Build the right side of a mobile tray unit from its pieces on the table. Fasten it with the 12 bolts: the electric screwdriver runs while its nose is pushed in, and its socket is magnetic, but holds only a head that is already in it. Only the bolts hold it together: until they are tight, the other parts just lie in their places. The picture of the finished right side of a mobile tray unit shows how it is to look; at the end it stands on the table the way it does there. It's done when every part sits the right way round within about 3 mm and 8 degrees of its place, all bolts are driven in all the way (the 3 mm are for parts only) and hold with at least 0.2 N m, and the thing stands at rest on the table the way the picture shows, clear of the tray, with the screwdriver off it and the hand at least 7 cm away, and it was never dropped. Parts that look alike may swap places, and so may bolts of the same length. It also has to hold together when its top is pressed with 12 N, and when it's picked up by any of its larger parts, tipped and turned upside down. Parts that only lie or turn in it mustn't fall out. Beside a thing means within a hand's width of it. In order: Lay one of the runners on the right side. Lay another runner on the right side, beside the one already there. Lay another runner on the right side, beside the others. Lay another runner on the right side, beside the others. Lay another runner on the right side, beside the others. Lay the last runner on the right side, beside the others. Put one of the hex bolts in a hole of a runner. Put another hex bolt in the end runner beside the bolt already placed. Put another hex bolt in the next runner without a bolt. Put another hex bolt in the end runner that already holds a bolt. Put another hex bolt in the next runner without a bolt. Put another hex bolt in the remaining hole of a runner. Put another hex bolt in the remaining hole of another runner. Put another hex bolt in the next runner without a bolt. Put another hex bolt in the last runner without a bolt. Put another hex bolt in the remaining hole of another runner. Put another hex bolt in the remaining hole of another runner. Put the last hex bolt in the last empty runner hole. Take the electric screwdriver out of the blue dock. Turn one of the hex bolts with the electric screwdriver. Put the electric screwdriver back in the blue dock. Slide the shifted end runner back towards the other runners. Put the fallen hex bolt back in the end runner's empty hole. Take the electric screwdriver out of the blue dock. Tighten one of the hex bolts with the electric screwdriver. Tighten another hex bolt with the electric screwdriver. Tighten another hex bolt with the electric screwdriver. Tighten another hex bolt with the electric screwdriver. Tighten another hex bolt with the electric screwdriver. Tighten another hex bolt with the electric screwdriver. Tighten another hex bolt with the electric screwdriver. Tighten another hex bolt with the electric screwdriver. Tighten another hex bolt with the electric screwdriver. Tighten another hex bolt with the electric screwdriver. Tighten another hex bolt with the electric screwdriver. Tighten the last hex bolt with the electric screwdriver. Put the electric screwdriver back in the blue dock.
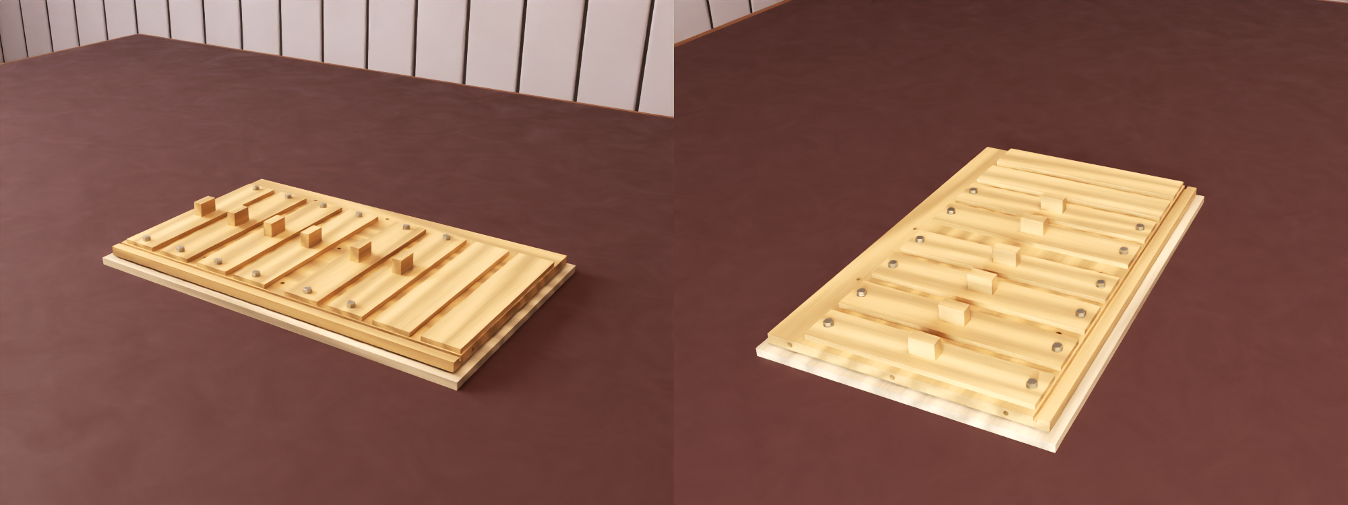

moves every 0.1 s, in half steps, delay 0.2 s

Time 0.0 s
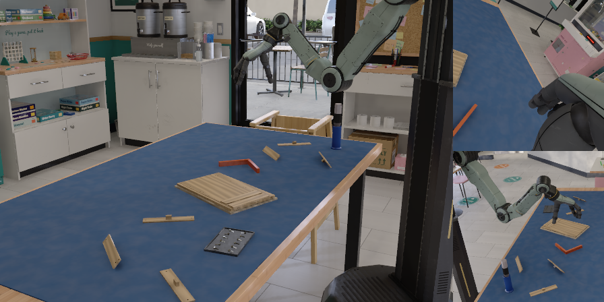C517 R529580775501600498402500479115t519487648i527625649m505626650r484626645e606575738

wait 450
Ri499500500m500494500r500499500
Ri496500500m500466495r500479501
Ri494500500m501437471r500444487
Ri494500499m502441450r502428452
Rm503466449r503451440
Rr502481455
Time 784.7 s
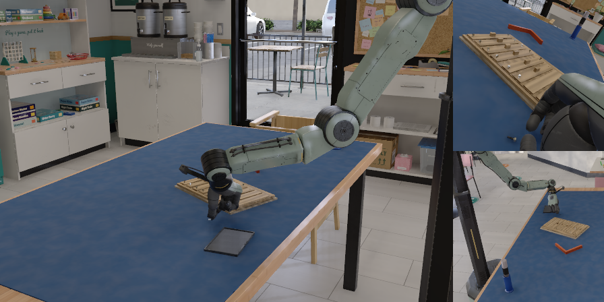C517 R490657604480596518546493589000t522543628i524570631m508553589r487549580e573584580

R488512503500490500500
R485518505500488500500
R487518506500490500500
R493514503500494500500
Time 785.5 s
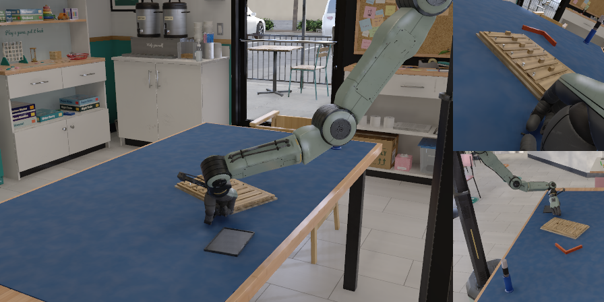C517 R487662606479596516537493593000t522543628i524570631m508553589r487549580e571583581

R500502500
hold
Rt500500501
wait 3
Ri500499500
Rt500504500i501496500
Ri501495500
Rt500504500i501495500
Rt500499500i499500500
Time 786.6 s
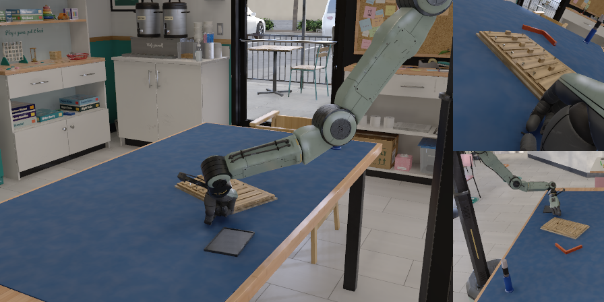C517 R487662605478596515537493593000t522544629i525569631m508553589r487549580e571583581

Rt500500499i500499499m500500499r500500499
Rm500500497r500500497
R500500500t500501499i500498499m500500496
R500498500r500500497
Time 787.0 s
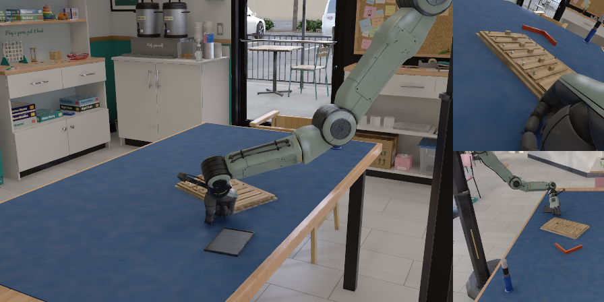C517 R487662606478596516537493593000t523546628i525566631m508553589r487549579e571583581

R500496500m500500498
R500494500t500502500
R500492500m500500499
R500490500r500500499
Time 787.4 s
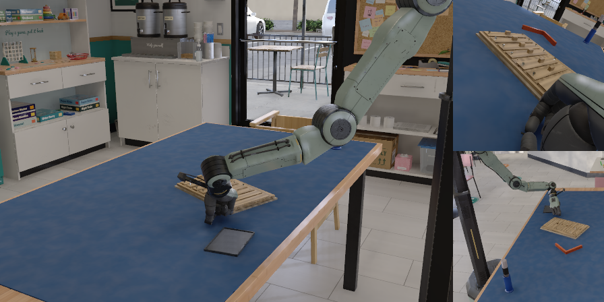C517 R487662606478596516537493593000t522545628i525566630m508553585r487549576e571583581

R500486500
R500484500
R500488500
hold
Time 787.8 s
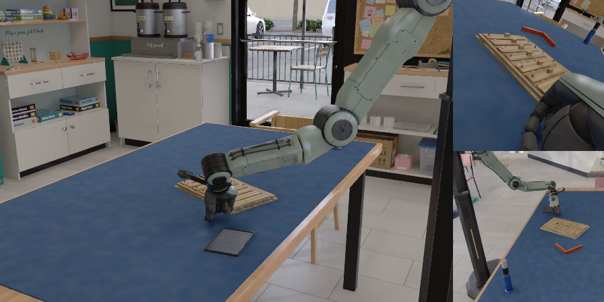C517 R487660606478596516537493593000t522546629i525566631m508553585r487549575e572584581

hold
hold
hold
hold
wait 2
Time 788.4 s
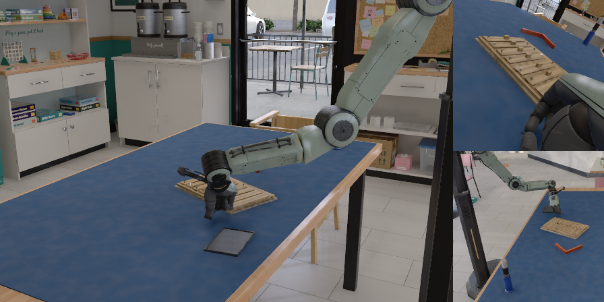C517 R487658606478596516537493593000t522546629i525566631m508553585r487549575e573584581

hold
R501500502500498500500
R503496507499496498500
R506492513497492495500
R508490521497488488500
R511488528495482485500
R514486533495478480500
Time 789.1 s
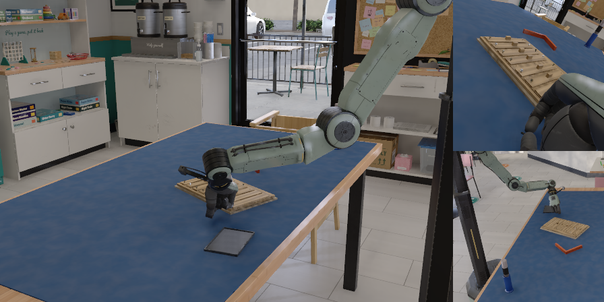C517 R488658607480597514534494594000t522546629i525566631m508553585r487549575e574585582

R516484539496476478500
R516484539496476478500
R516488539498476477500
R515488540498474477500
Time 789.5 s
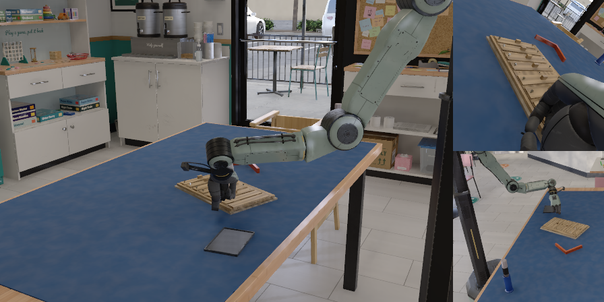C517 R491654614493599508517494598000t522546629i525566631m508553585r487549575e578588586

R515490537500474476500
R517494536502474477500
R517496536502474477500
R517496536504476476500
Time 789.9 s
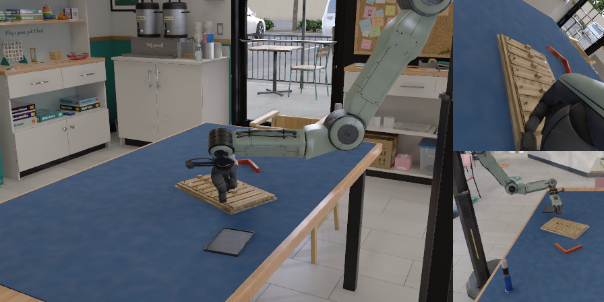C517 R495652622510599505497495600000t522546629i525566631m508553585r487549575e580589590

R516496534505476478500
R516496534505474478500
R519496535507474477500
R519494535509474478500
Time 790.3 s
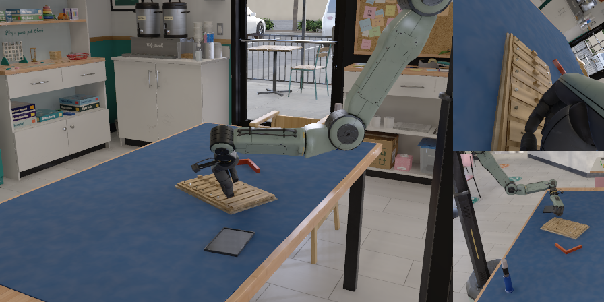C517 R500651630526596510477496597000t522546629i525566631m508553585r487549575e581589592

R519494535509474478500
R519496535510474480500
R519498535513474481500
R518498533513476481500
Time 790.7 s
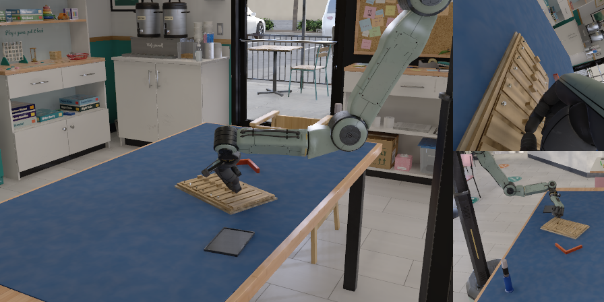C517 R505650638540589522457497590000t522546629i525566631m508553585r487549575e584591594

R518496533513476481500
R520500533515474480500
R522502532516474481500
R524504531516474483500
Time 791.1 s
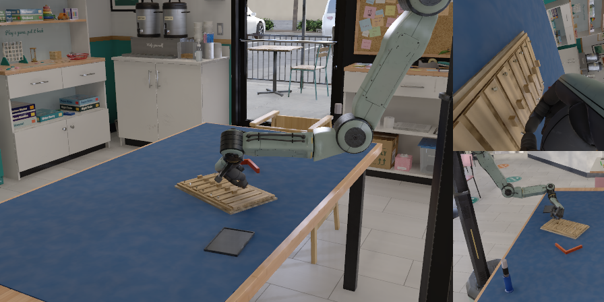C517 R509649646548579538440498580000t522546629i525566631m508553585r487549575e588593594

R522506532517474485500
R522506532517474485500
R520508528515476486500
R517514523515480489500
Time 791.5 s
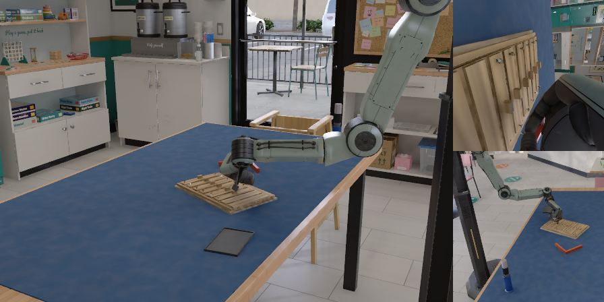C517 R514649654548567556425499566000t522546629i525566631m508553584r487549575e596595594

R513518518512486492500
R508520512507492497500
R504518505502496499500
R501512502
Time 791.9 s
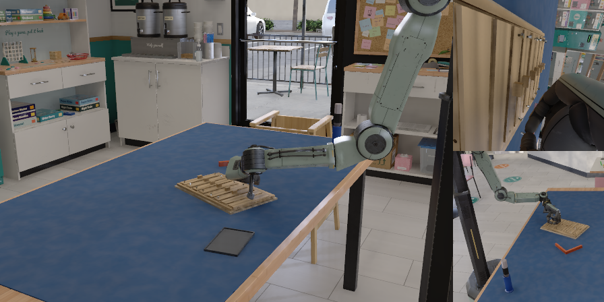C517 R518652660545556570416500554000t522546629i525566631m508553584r487549575e602597594

R500508500
hold
hold
R500500500
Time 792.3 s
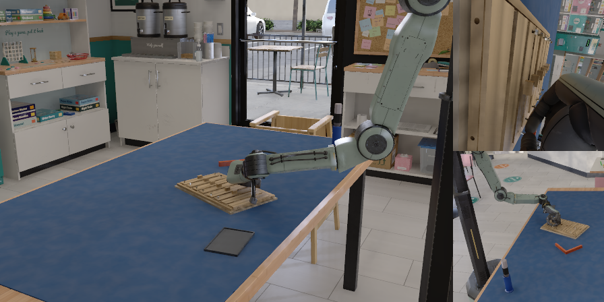C517 R518655660544555571415500552000t522546629i525566631m508553584r487549575e603597594

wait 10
R500502500
hold
R500502500
hold
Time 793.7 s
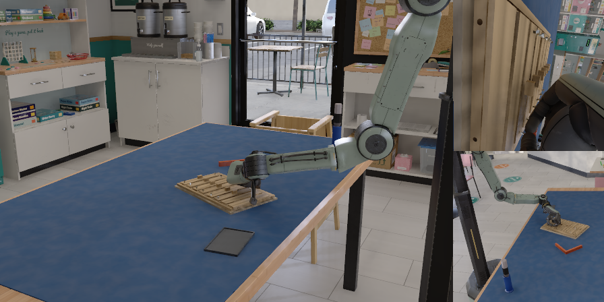C517 R518655660544555571415500552000t522546629i525566631m508553584r487549575e603597594

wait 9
R500502500
R500506500
R500506500
hold
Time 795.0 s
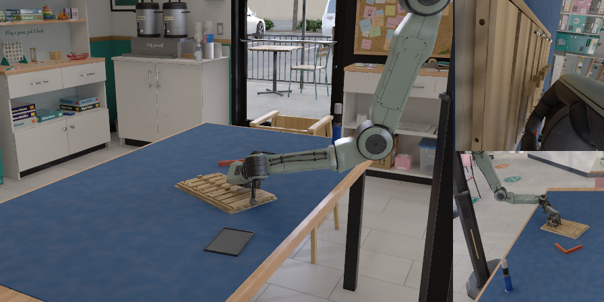C517 R518656660544555571415500552000t522546629i525566631m508553584r487549575e603597594

R500502500
hold
hold
hold
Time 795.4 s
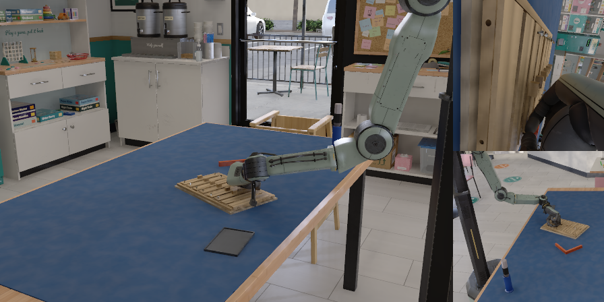C517 R518657660544555571415500552000t522546629i525565630m508553584r487549575e602597594

hold
R502494499
R502488499
R500490500
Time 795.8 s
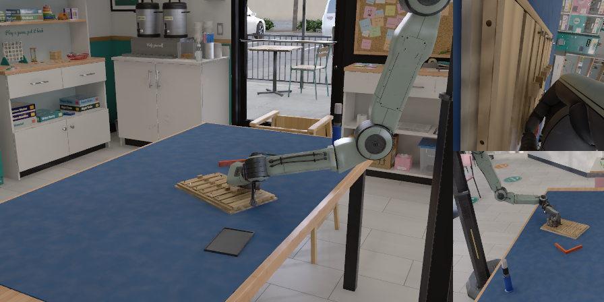C517 R518657660544555571415500552000t522546629i525565630m508553584r487549575e602597594

hold
Ri500499500
hold
hold
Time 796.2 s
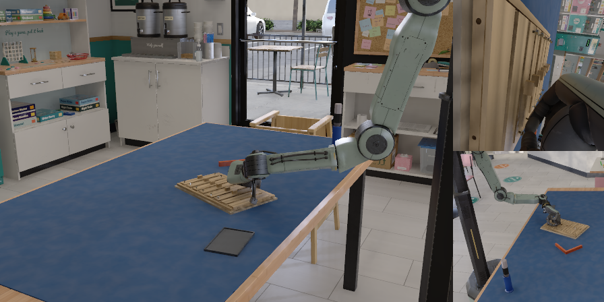C517 R519655660544555571415500552000t522547628i525565630m508553584r487549575e603597594

hold
Rt500501500
hold
hold
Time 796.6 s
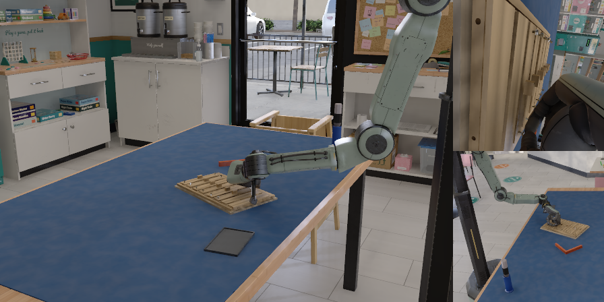C517 R519655660544555571415500552000t522547628i525564630m508553584r487549575e603597594

Ri500499500
hold
hold
Rt500501500
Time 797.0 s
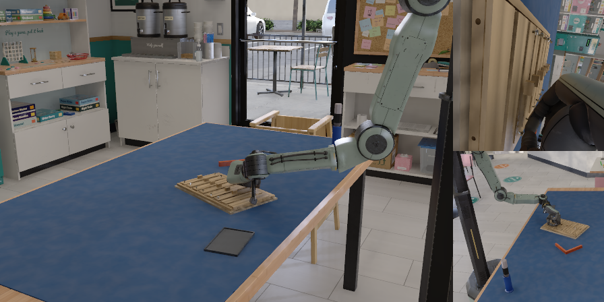C517 R519655660544555571415500552000t523548628i525564630m508553584r487549575e603597594

hold
hold
Ri500499500
hold
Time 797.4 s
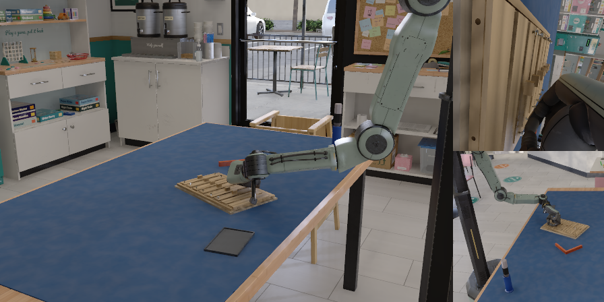C517 R518655660544555571415500552000t523548628i525563630m508553584r487549575e603597594

hold
R500498500t500498500i500502500m500500502r500500502
Rt500496500i500505500m500500504r500500504
R500500500t500495500i499506500m500500505r500500505
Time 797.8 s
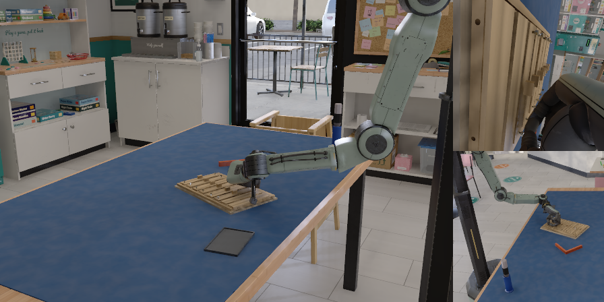C517 R518655660544555571415500552000t523548628i525563630m508553584r487549575e603597594

hold
hold
R497498499
R499494498
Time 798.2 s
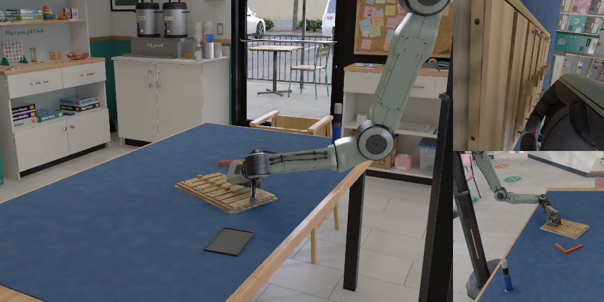C517 R518655660544555571415500552000t522544628i524569630m508553589r487549580e603597594

R499490498
R498486496
R498482496
R498478496
